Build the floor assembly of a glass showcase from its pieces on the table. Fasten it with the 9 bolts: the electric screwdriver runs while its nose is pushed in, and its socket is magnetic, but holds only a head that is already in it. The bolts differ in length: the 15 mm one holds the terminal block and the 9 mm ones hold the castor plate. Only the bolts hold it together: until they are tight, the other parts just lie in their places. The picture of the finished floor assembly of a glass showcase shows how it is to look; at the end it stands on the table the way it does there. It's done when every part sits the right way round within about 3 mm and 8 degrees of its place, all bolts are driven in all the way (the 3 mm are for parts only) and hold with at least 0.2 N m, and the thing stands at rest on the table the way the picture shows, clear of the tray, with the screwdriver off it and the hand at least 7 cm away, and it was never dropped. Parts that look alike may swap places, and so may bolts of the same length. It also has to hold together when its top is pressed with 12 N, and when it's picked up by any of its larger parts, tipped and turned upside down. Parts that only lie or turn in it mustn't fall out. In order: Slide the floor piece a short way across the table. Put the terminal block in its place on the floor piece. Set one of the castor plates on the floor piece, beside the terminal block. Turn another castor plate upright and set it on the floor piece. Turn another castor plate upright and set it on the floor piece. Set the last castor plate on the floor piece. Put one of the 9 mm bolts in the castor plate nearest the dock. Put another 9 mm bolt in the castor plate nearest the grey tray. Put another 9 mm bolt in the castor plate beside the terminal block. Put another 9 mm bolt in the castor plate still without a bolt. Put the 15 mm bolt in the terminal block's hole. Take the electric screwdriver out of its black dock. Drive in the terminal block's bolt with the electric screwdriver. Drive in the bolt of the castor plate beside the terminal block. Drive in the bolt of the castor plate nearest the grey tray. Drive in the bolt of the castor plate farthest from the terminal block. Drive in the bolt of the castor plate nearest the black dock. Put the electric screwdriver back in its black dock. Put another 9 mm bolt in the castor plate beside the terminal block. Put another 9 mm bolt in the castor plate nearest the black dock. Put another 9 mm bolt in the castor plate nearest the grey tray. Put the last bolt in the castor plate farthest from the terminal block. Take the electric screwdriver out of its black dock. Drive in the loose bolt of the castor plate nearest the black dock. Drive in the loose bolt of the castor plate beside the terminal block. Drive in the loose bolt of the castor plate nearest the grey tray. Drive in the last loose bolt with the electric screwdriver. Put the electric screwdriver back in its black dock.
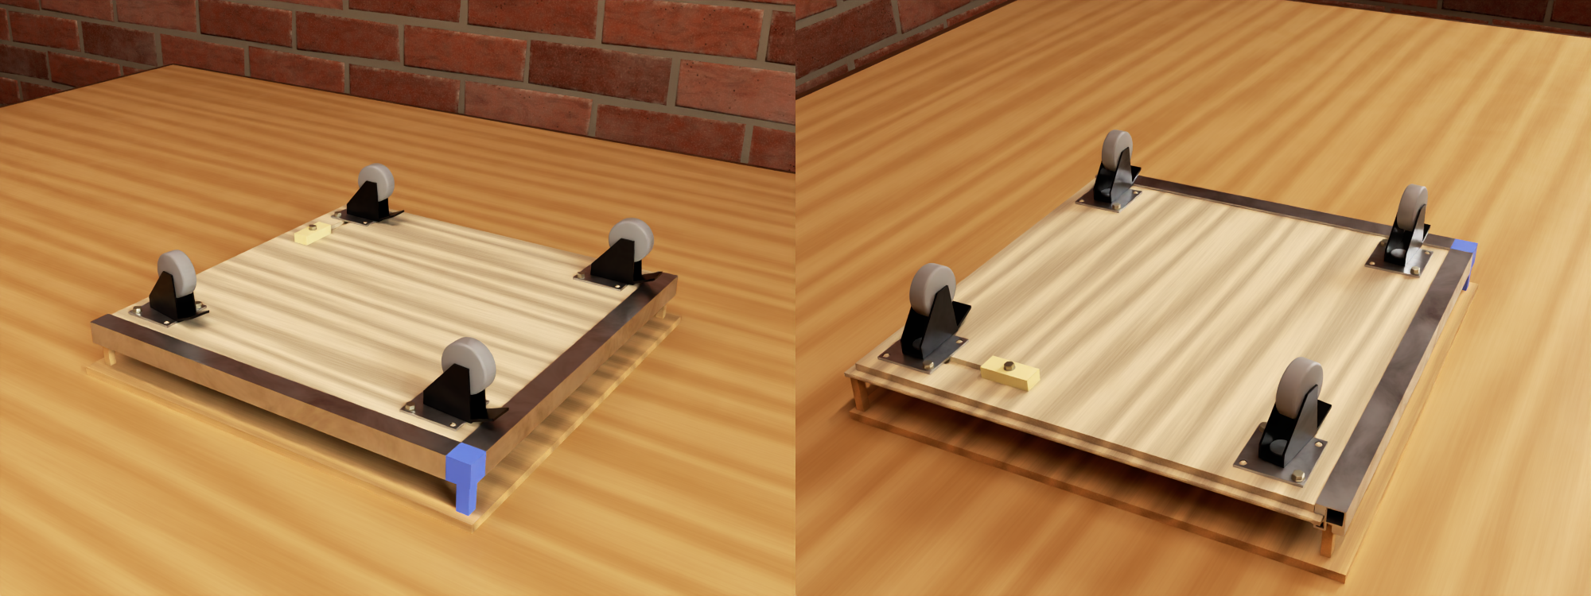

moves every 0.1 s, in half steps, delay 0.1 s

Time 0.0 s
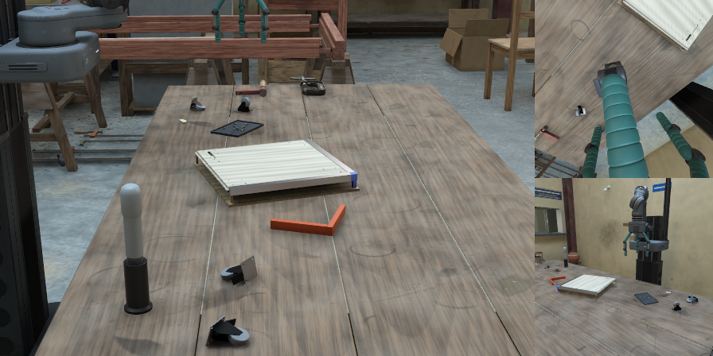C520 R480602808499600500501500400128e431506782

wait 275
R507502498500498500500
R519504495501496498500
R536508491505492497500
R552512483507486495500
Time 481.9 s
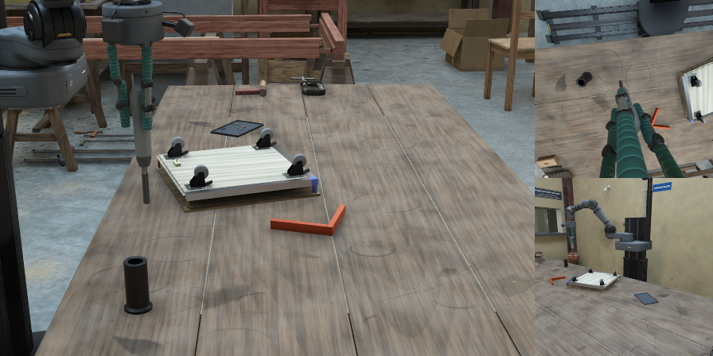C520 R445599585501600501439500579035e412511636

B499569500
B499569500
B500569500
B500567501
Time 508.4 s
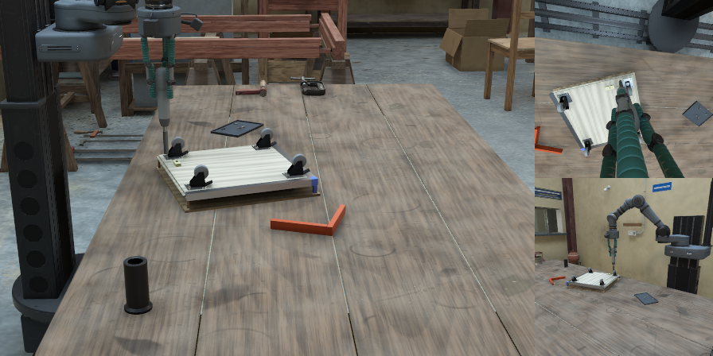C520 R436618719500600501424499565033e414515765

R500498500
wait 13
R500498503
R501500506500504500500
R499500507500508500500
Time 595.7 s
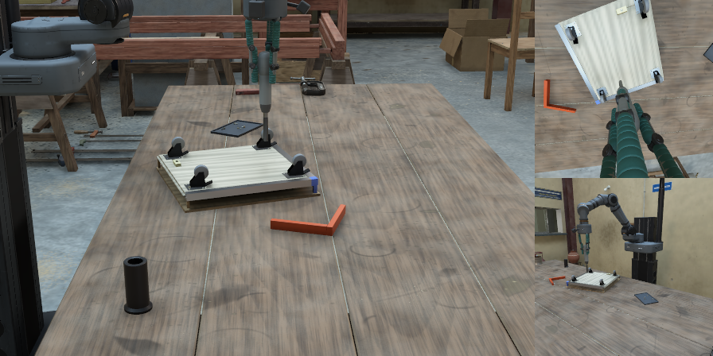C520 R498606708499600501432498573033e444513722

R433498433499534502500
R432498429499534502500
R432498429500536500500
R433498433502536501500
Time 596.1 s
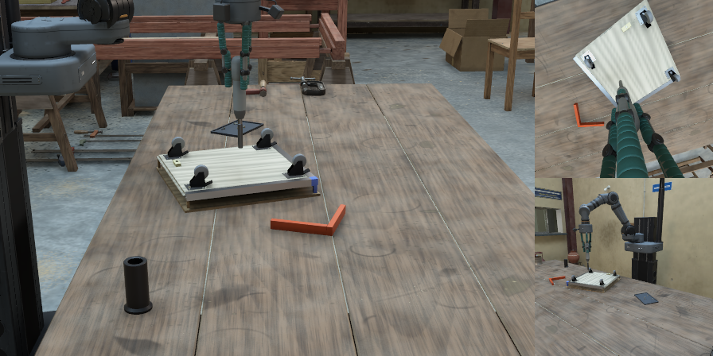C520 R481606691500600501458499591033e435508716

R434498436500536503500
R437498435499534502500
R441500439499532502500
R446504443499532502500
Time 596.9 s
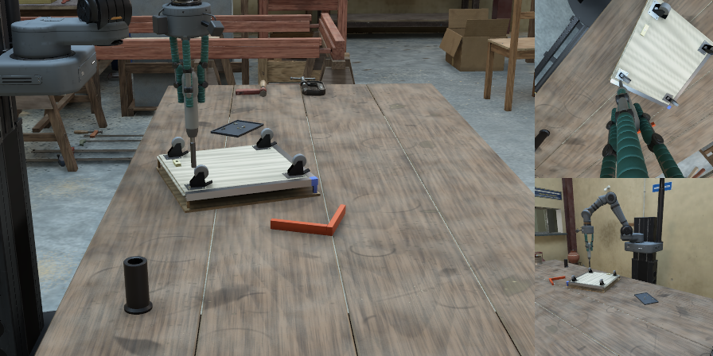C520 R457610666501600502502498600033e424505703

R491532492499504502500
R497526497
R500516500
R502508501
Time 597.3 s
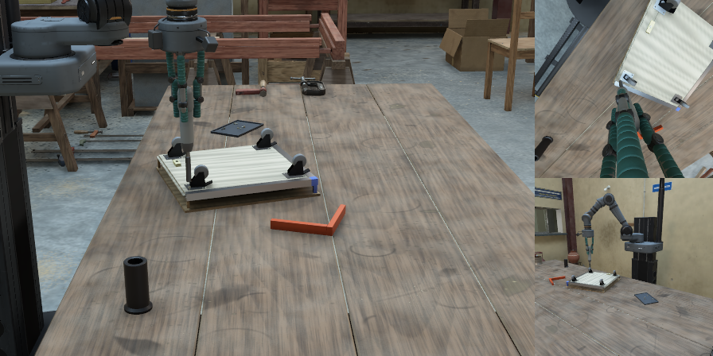C520 R456617664500600502505498600033e425507700

hold
hold
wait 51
R496498499
R490498500
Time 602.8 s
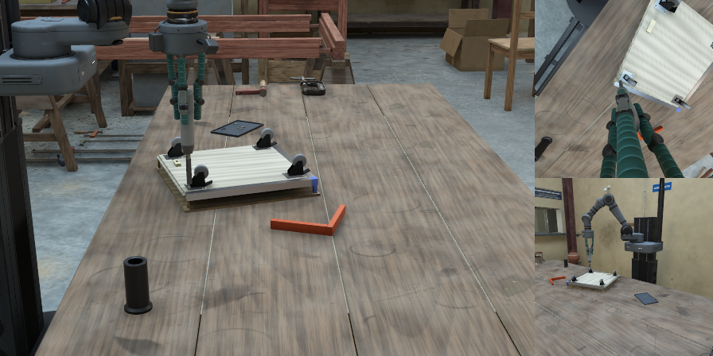C520 R456618664500600501505499600033e426508699

R487498500
R489498501
R492498501
hold
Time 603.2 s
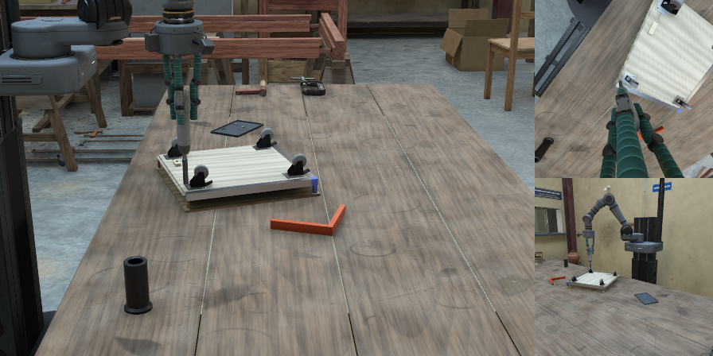C520 R454618664500600501505499600033e425507700

hold
hold
hold
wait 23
R500498503500504500500
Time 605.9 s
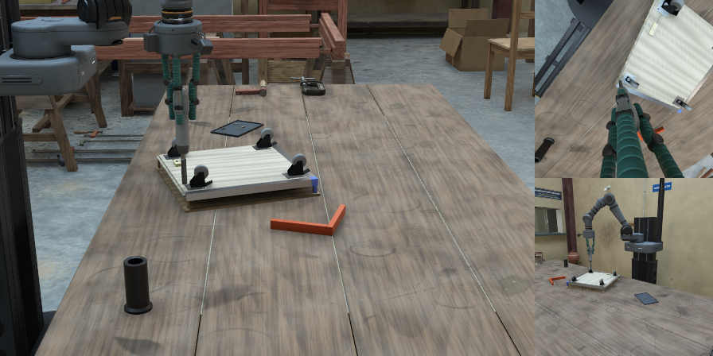C520 R453618664500600501505499600033e424507700

R502498504500510500500
R505500504500518500500
R507502504500524500500
R507500504500524500500
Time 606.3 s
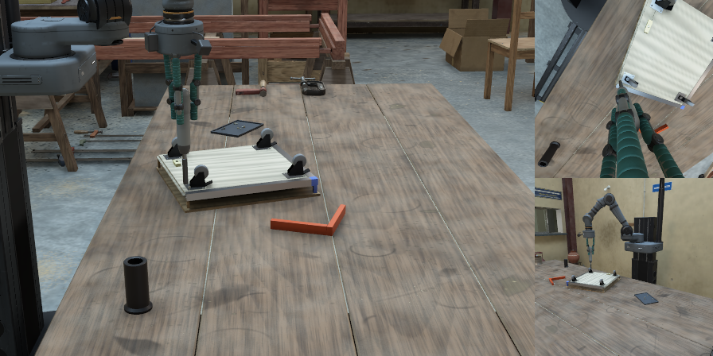C520 R454618665500600502515498599033e425507700

R506500505500522500500
R505500504500516500500
R503500503500510500500
R502500501
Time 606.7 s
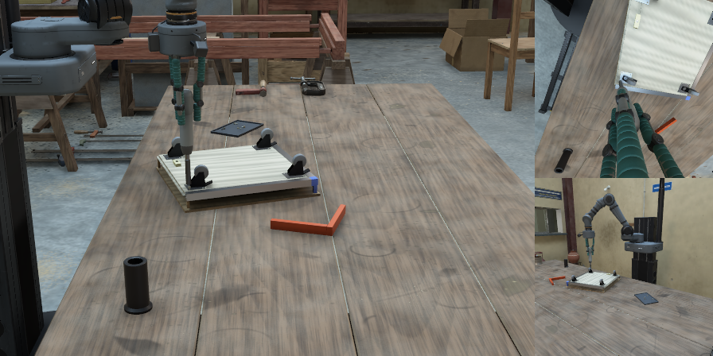C520 R455619666500600502529498596033e426508701

R500502500
R500502500
R500502500
R500504500
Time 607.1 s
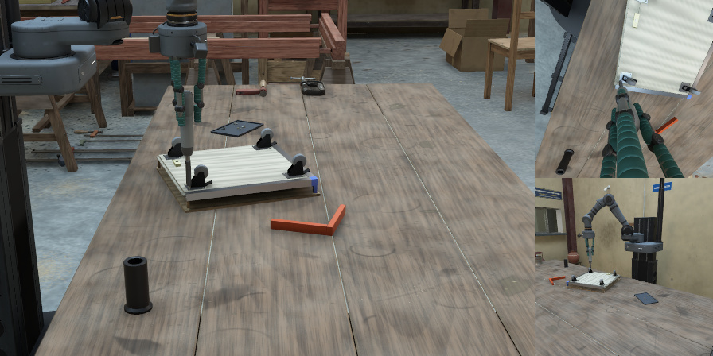C520 R456619666500600502530498595033e426508700

R500504500
R500498500
hold
hold
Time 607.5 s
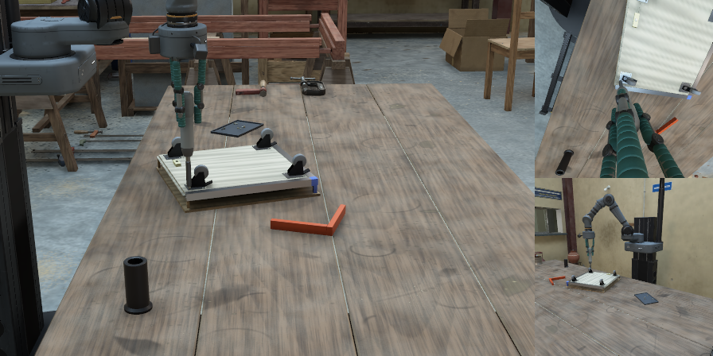C520 R456620666500600502530498595033e426509700

hold
hold
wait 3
R498498499500494500500
R498498499500488500500
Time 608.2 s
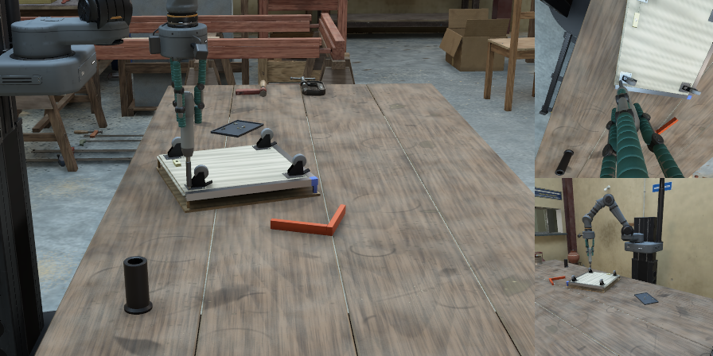C520 R456620666500600502530498595033e426509700

R500500500500488500500
R502500501500488500500
R502500501500488500500
R500500503500488500500
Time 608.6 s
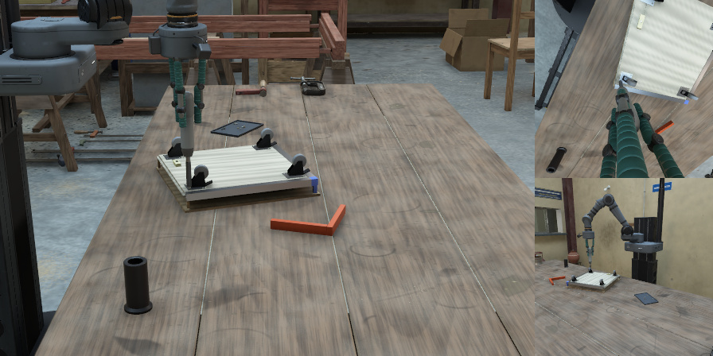C520 R456620666500600502522498598033e426509700

R499500502500488500500
R499500502501488498500
R497500500501488498500
R497500500500488500500
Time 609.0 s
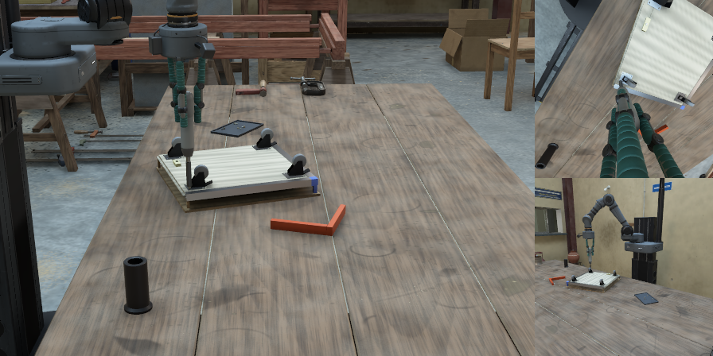C520 R456620666500600502512498599033e426508700

R498500499500490500500
R498498499502488501500
R500500497502488501500
R501500496499488502500
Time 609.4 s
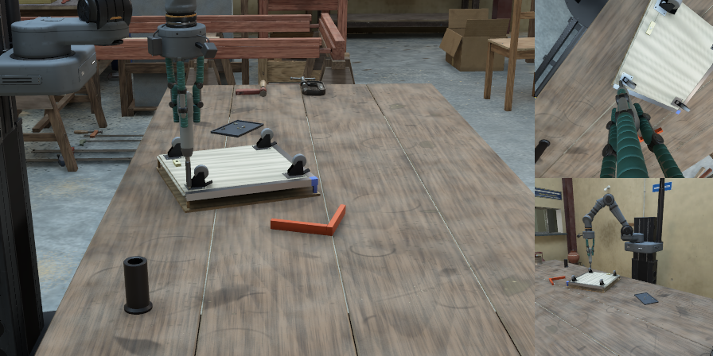C520 R455620666500600502503498600033e426508699

R501500498498488499500
R503498500498488499500
R502498501500488500500
R502500501500488500500
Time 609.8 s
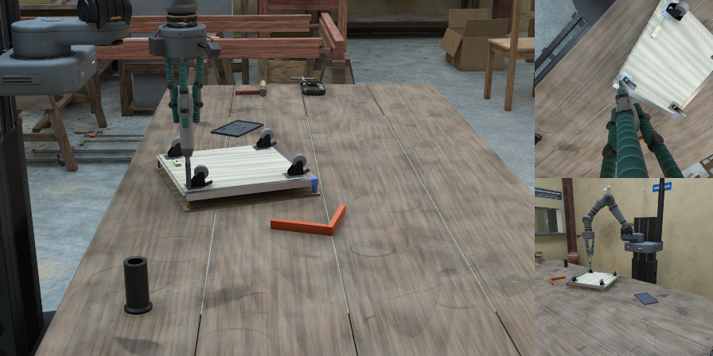C520 R455620665500600502494498600033e426508699

R502500501500488500500
R502500501500488500500
R499500502500488500500
R497498500500488500500
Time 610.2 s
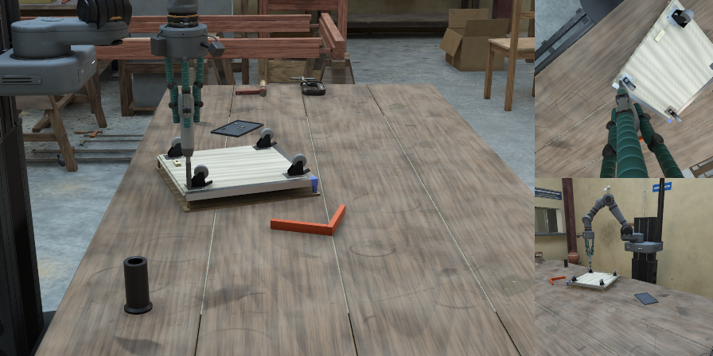C520 R456620666499600502486498599033e426508699

R497500500500490500500
R500500500500492500500
R500500500500494500500
hold
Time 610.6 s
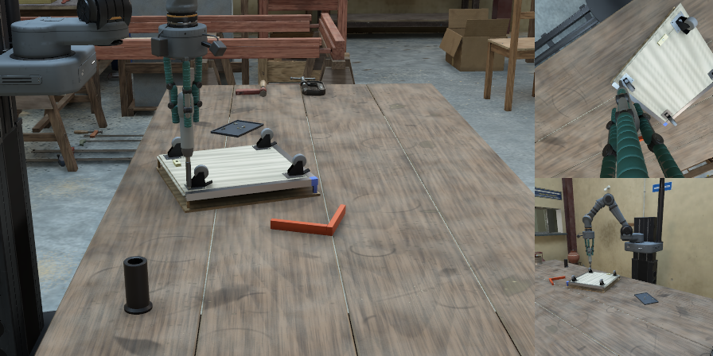C520 R455620666500600501477499597033e426508699

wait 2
R500498500
R500496500
R498492499
R495488496
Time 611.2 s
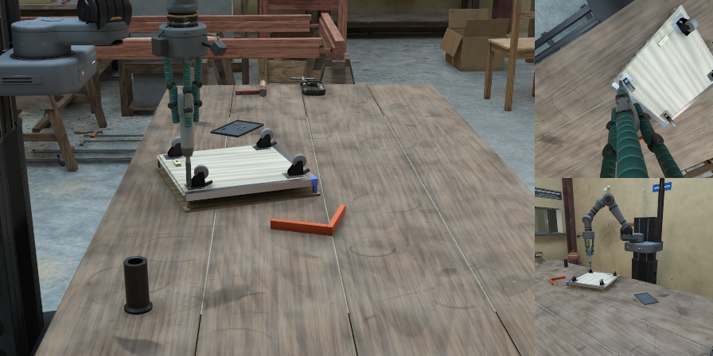C520 R455620666500600501475498597033e426508699

R494488492
R490492490
R490498490
hold
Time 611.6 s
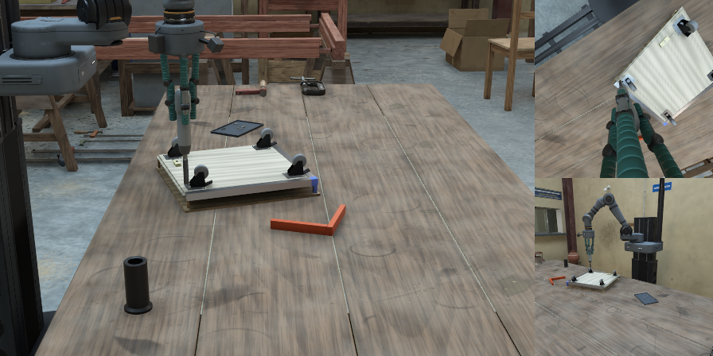C520 R454618664500600501475499597033e425507699

hold
hold
hold
hold
hold
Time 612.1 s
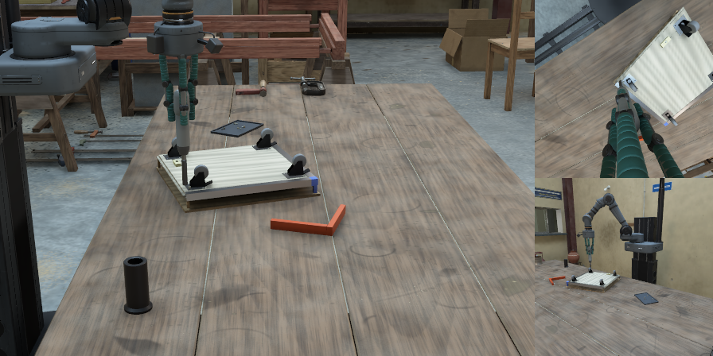C520 R454618663500600501475499597033e425507698

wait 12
R500498500500494500500
R502498501500486500500
R503498505500480500500
R503498505500474500500
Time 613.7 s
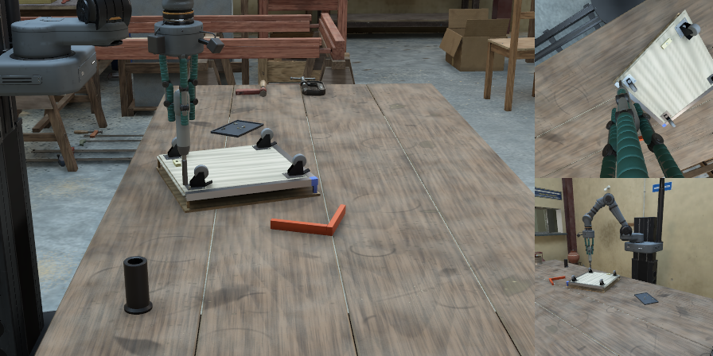C520 R454618664500600501470499596033e425507698

R503500505500468500500
R506500505500466500500
R506498505501470498500
R505498504501474498500
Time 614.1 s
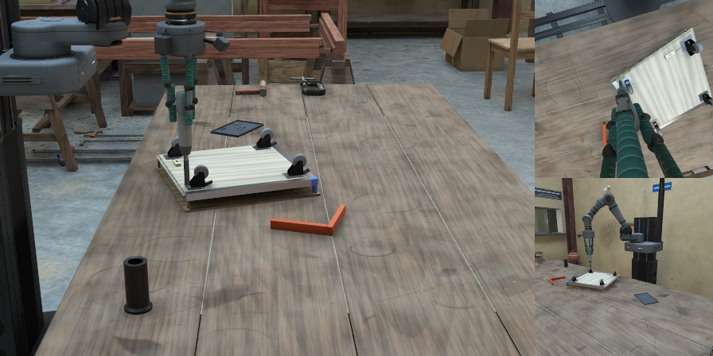C520 R455618665499600501449499586033e425507699

R503498503500480500500
R502498501500488500500
R500500500
R499502502
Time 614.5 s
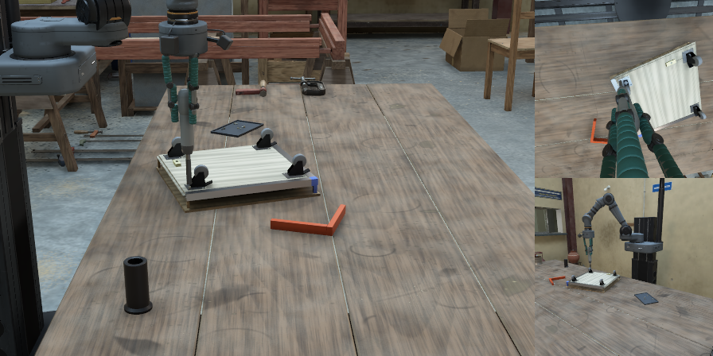C520 R456618665500600501437499577033e425507699

R497502500
R500502500
R500504500
R500504500
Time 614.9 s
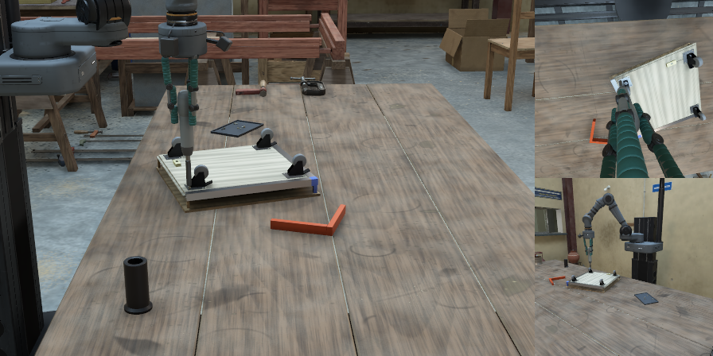C520 R455619665500600502436499577033e426507698

R500502500
R500502500
R500502500
R500496500
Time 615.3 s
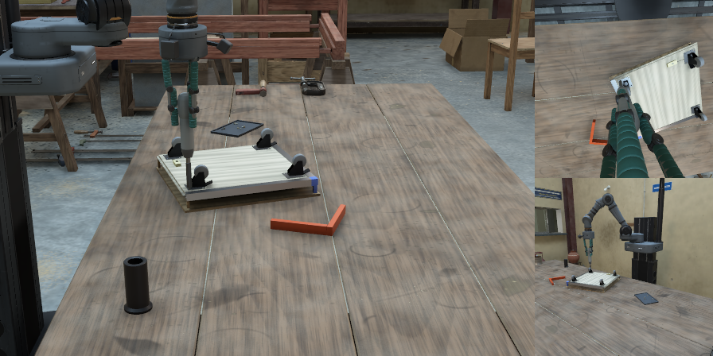C520 R456621665500600502437499577033e426508698

hold
hold
hold
hold
hold
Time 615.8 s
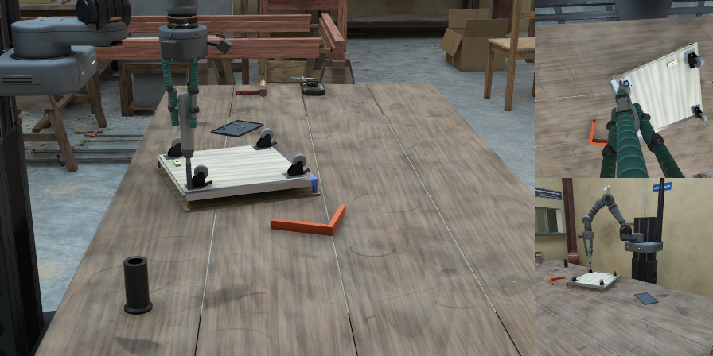C520 R456620665500600502437499577033e426508698

R500496500500498500500
R500498500500486500500
R499500502500476500500
R499500502500472500500
R500502500500470500500
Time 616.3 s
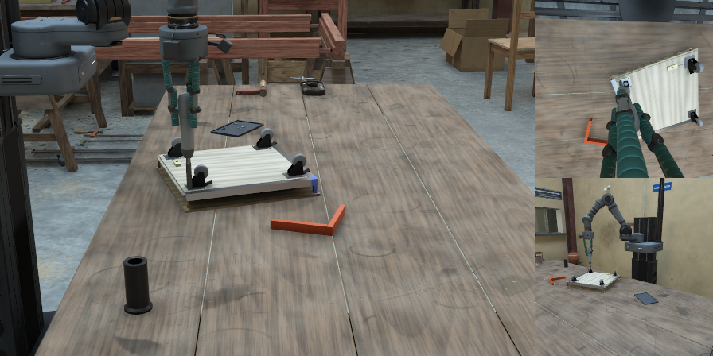C520 R456621665499600502431498572033e426508698

R500502500500470500500
R498500499500472500500
R500500500500472500500
R500500500500472500500
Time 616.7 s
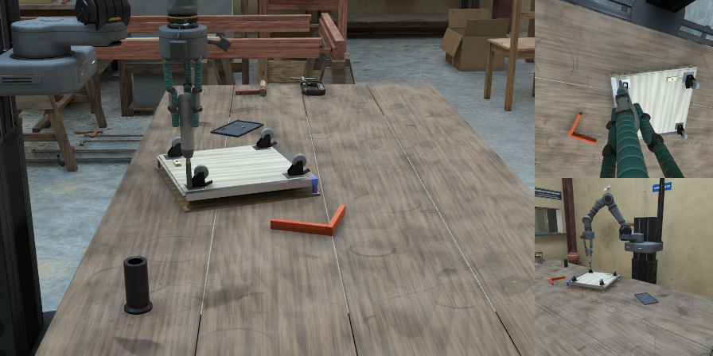C520 R456620665500600501415499553033e426507697

R500500500500472500500
R500500500500474500500
R500500500500484500500
hold
